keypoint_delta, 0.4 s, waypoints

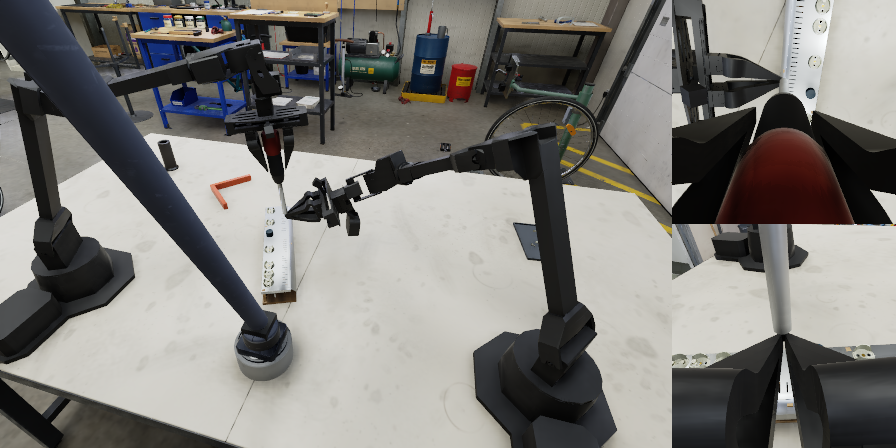R -99 453 627, -92 37 -13, -14 0 99, 1. L -120 321 624, 8 100 0, -98 7 -16, 34. Camera 571, 0 60 80, 100 -1 0

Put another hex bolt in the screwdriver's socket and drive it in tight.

R501500501500500506501500497 L500500501514499496490500505
